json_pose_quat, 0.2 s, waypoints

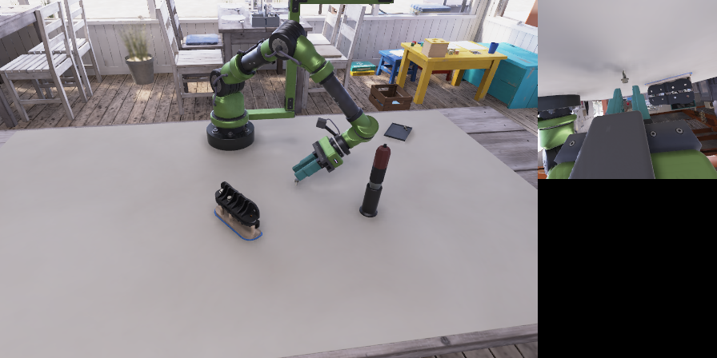R 301 186 47, 1 -80 -59, 100 1 0, 19. Camera 1067 -12 604, -80 11 -60, 13 99 1
{"arm": {"position": [0.301, 0.186, 0.047], "rotation": [0.320, 0.628, 0.634, -0.317], "gripper": 0.019}}

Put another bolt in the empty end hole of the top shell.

{"arm": {"position": [0.301, 0.189, 0.046], "rotation": [0.247, 0.661, 0.663, -0.249]}}
